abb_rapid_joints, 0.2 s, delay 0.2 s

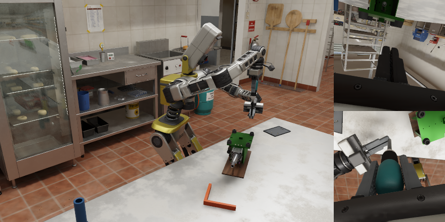R joints 113 3 -78 69 -73 109 -108, 428 29 335, 0 -1 -100, -1 -100 1, 35. L joints 41 51 -49 113 -63 39 -56, 425 39 171, 16 -96 -22, 99 17 0, 2. Torso joints 329. Base. Camera 799 -1554 798, -47 81 -35, 86 51 -1
T_ROB_R: MoveAbsJ [112.9,3.1,-78.4,69.2,-72.6,109.5,-108.0], vmax, fine, tool0;
T_ROB_R: g_MoveTo 34.5;
T_ROB_L: MoveAbsJ [40.5,50.7,-49.3,112.9,-62.6,38.7,-55.7], vmax, fine, tool0;
T_ROB_L: g_MoveTo 2.0;
Set_torso [329.5];
Set_base [0.0,0.0,0.0];

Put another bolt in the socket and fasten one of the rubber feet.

T_ROB_R: MoveAbsJ [113.8,3.5,-79.8,69.3,-71.0,108.3,-108.4], vmax, fine, tool0;
T_ROB_R: g_MoveTo 25.0;
T_ROB_L: MoveAbsJ [40.6,50.5,-49.5,112.8,-62.7,38.6,-55.6], vmax, fine, tool0;
T_ROB_L: g_MoveTo 18.0;
